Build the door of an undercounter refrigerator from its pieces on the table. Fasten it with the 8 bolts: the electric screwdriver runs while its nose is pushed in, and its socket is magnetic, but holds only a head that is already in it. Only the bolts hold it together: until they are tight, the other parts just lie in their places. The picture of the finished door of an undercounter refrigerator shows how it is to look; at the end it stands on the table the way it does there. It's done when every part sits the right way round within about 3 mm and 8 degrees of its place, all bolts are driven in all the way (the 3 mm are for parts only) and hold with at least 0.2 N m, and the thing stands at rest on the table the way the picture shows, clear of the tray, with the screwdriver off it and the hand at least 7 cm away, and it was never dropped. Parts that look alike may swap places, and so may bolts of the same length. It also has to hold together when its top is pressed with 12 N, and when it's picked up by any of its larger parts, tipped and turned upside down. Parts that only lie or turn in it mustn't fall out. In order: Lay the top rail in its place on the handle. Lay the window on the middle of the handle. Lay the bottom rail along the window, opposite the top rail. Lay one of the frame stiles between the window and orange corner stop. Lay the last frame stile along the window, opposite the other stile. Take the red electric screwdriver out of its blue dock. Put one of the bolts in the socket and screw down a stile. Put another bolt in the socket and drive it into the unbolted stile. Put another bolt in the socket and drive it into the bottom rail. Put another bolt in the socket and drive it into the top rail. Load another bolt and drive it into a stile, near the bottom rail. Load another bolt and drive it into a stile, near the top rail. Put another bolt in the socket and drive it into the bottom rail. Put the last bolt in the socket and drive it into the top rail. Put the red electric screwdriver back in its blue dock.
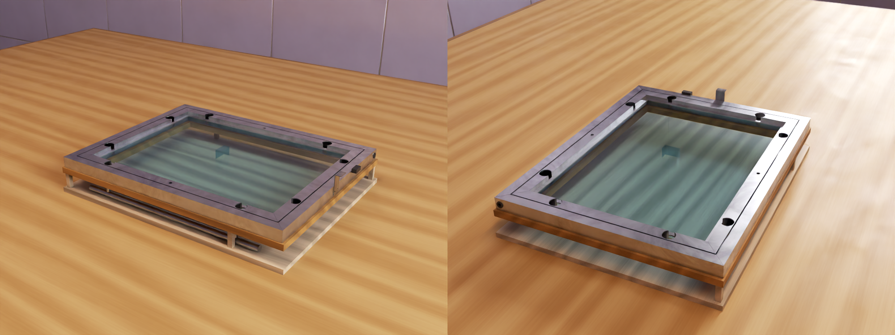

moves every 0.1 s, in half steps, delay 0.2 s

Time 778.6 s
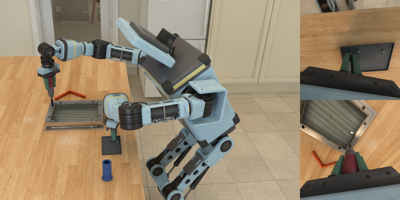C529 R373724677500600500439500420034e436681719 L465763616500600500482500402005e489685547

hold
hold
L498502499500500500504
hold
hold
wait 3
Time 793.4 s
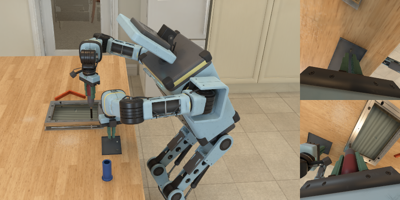C529 R432717643499600500427499569034e437672720 L462758613500600500593500536009e490678546

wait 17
R499500502
R499504502
R500508500
R502508501
R502506501
R500504500
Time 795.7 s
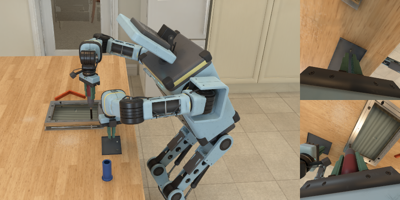C529 R432718643499600500427500569034e437672720 L462758613500600500593500536009e490678546

R500504500
R502504501
R502502501
R500502500
R500504500
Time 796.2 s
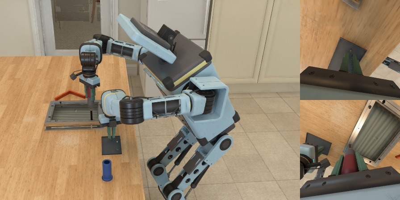C529 R432720643499600500427500569034e437673720 L462758613500600500593500536009e490678546

R500504500
R500504500
R500506500
R500506500
R500504500
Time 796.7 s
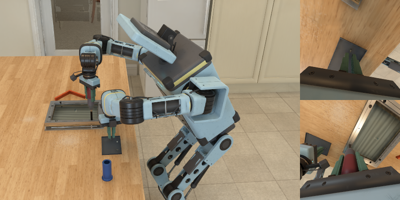C529 R432722643499600500427500569034e437674720 L462758613500600500593500536009e490678546

R500498500
hold
hold
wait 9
R500502500 L500504500500498500500
R500506500 L499508502500496500500
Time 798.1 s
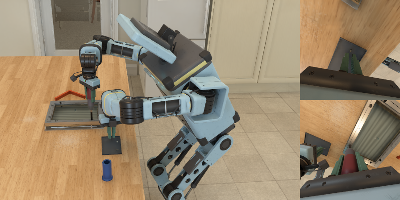C529 R432722643499600500427500569034e437674720 L462758613500600500593500536009e490678546

R500510500 L500514503500496500500
R500512500 L499518502500496500500
L500518500
R500510500 L500514500
L500512500
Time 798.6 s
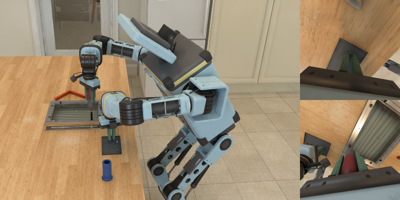C529 R432723643499600500427499569034e437675720 L462761614500600500592500539009e490680546

R500510500 L497508500
R502510501
hold
R500510500
R500510500 L500504500500500500497
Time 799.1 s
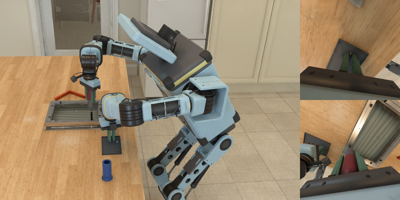C529 R433723643499600500427499569034e437675720 L462763614500600500592500539009e490682547

hold
R500510500 L500504500500500500497
hold
hold
hold
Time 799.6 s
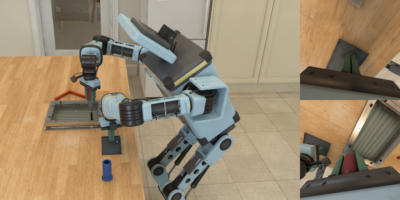C529 R433723643499600500427499569034e437675720 L462763614500600500592500539002e490682547

R500510500
L498504499500500500504
hold
R500510500
hold
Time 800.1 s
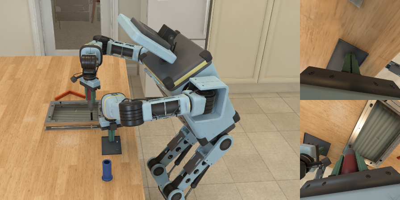C529 R433724643499600500427499569034e437675720 L462763614500600500592500539002e490682547

hold
R500510500
hold
hold
hold
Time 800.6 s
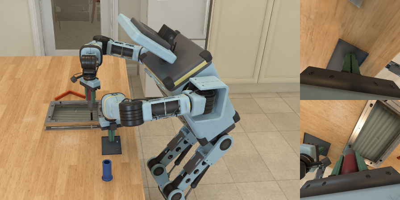C529 R433724643499600500427499569034e437675720 L462763614500600500592500539002e490682547

hold
hold
hold
hold
hold
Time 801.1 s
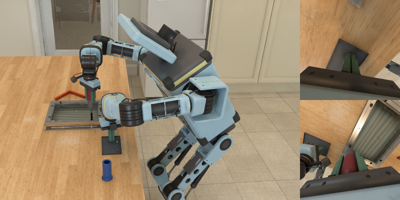C529 R433724643499600500427499569034e437675720 L462763614500600500592500539002e490682547

hold
hold
hold
hold
hold
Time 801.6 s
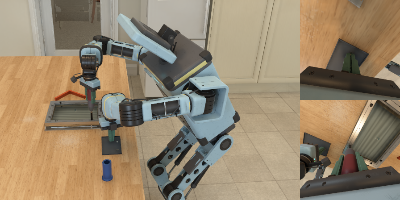C529 R433724643499600500427499569034e437675720 L462763614500600500592500539002e490682547

hold
hold
hold
hold
hold
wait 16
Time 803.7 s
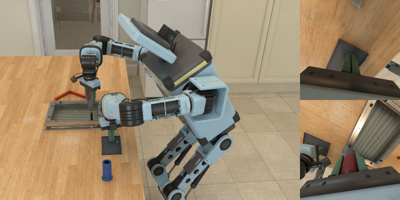C529 R433724643499600500427499569034e437675720 L462763614500600500592500539002e490682547

hold
hold
hold
hold
hold
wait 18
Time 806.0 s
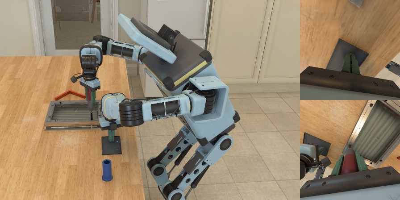C529 R433724643499600500427499569034e437675720 L462763614500600500592500539002e490682547

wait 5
L500502500
R500506500 L500500500
R500498500 L500492500
R502488501 L500482500
R500476500 L497472500502500501500
R500458497498500499500 L489464501508500503500
R498446493495500496500 L479458504518500506500
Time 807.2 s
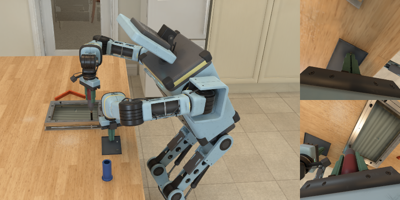C529 R432723643499600500427499569034e437675720 L462761614500600500592500539002e490681546

R491440488488500493500 L468454508529500512500
R483438479479500491500 L453456514541500516500
R478444473473500489500 L435460518554500522500
R478456470471500488500 L425464518562502525500e541554441
R479472468473500489500e501506506 L422466515565502528500
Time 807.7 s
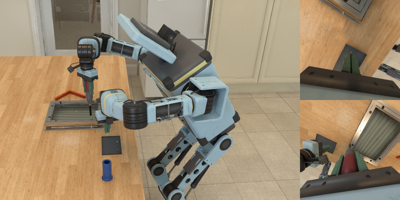C529 R431709641504599490427509568034e438671721 L455750616492597521592500539002e495680538

R484486472479500491500 L427472516560500527500
R492498481486500495500 L439478513551500522500
R497506488492500497500 L455484508538500517500
R501508493 L471492505524498511500
R502506497 L482496504515498507500
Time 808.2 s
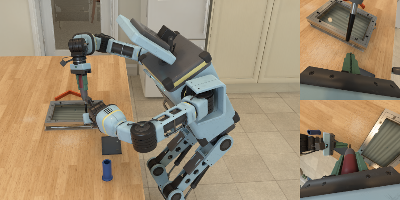C529 R426703633512595470429530564034e438673722 L436741620473569568593500537002e503698527

hold
L500498500
hold
hold
hold
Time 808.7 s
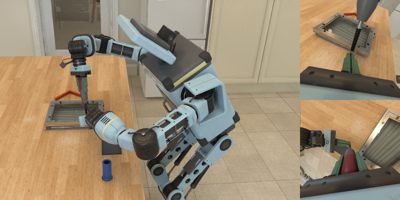C529 R426704632513594469429531564034e438674722 L431740621469558575593500538002e505705527

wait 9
R500502497
R501506496
R501506496
R501504498
R501502498
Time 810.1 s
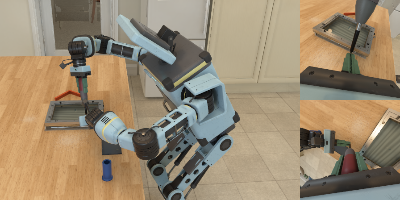C529 R426706632513594469429531564034e437674721 L432740621469558575593500538002e505704527

R501502498499498502500
R501502498495480506500
R501500498493460512500
R502500501492450517500
R502500501492448517500
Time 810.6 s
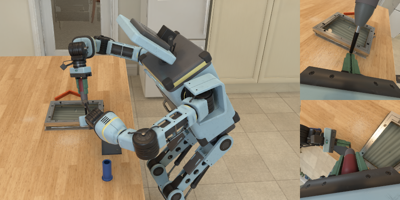C529 R426707631513594468422530555034e437675721 L432740621469558575593500538002e505704527

R502502501492450517500
R501500498494450518500e500502500
R501502498494448518500
R500502500492448517500
R502500501492448517500
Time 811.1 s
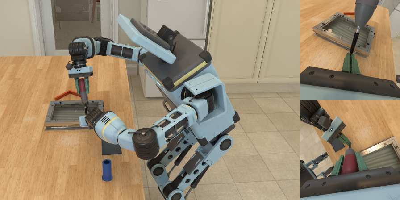C529 R427706631513594468402517510034e437677721 L431740621469558575593500538002e505704527

R502498501491448518500
R502498501491448518500
R500498500492450517500
R500498500494450518500e500498497
R500498500494448518500
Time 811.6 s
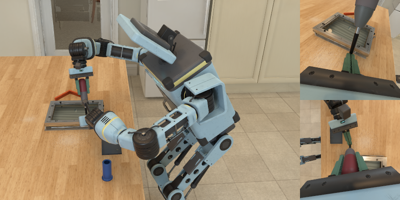C529 R427707632514593467408500461034e437680721 L432740621469558575593500538001e505704527

R500498500492448517500
R500500500492450517500
R500498500494468511500
hold
hold
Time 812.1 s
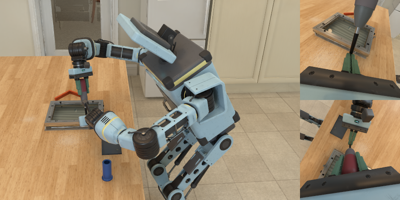C529 R427707632514594468437484424034e437681720 L431740621469558575593500538002e505704528

hold
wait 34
L500500500500500500514
L499500502500500500508
hold
R499496502
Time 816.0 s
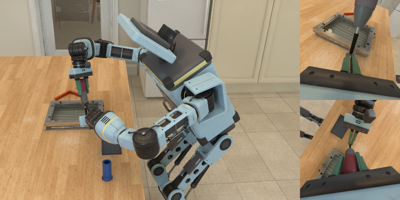C529 R427707632514593467438483424034e437681720 L432740621469558575593500538012e505704528

R499494502
R499488504
R497482508
R491476515502500501500 L504502498500498497500
R482476524503500502500 L509504495499494492500
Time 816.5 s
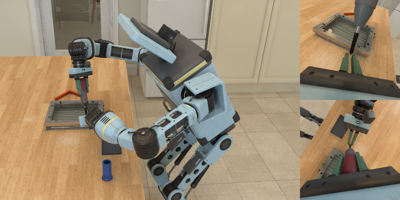C529 R427706632514593467438483424034e437681720 L431740621469558575593500538009e505704528

R472480536505500504500 L517502491496488482500
R464484550508500503500 L524502486494480472500
R455490561509500505500 L536506480489470461500
R446498569511500506500e509490527 L546510473487460452500
R439506575514500505500 L555512469485450445500
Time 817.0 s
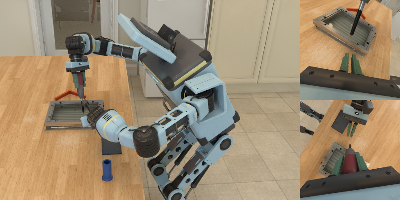C529 R421701640512595471438485423034e438678723 L435741619470564571588489546009e506699526

R436508579515500507500 L561514467483444444500e499436494
R435510581515500507500 L561514464481440447500
R435516581514500505500 L559516463478438450500
R434518578514500505500 L559518463477434454500
R434518578514500508500 L562518462476432459500
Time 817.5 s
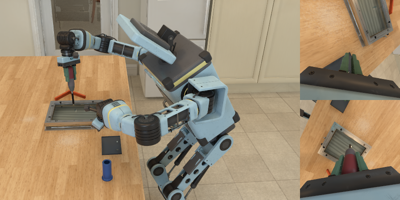C529 R404703661507598483439491421034e440677730 L449744610478585547545466583009e506684523

R439520572514500508500e505496509 L564518464474432465500e492464514
R446524567512500507500 L561520467473432469500
R453528554509500505500 L552526469474438475500
R464534543508500503500 L544532473478450480500e484492518
R478528526506500502500e500508503 L530528481483462486500
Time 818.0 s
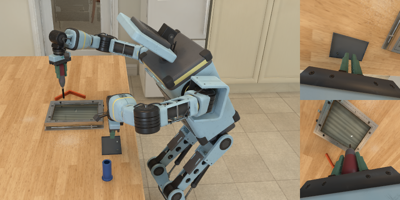C529 R388708681501600495439497421034e442677733 L466749600491598516475482595009e505674525

R489524514 L523526487487474490500
R493512502500500503500 L512518494494486495500
R499516502 L505518496
R500508500 L498512499
L500506500500500500500
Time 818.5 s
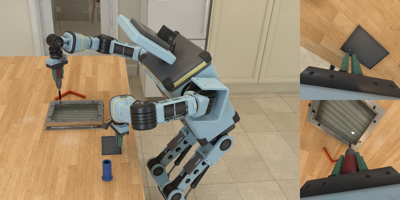C529 R382716688500600499439499421034e442679734 L473756595500600500445500583009e502674529

R501498498
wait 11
R500498500
R500500500
R503504500
R503504500
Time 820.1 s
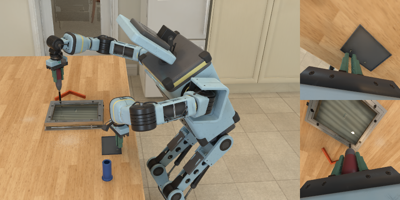C529 R382718688500600499439499421034e442680734 L473758595501600500445500583009e501675529

R502504501
R500504500
R500504500
R500504500
R500504500
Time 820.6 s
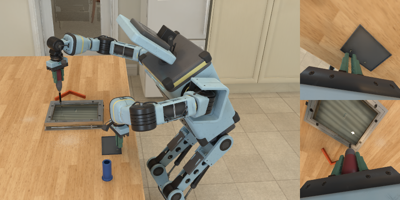C529 R382719688500600499439499421034e442680734 L473758595501600500444500583009e501675529

R500502500
R500502500
R500504500
R500504500
R501502498
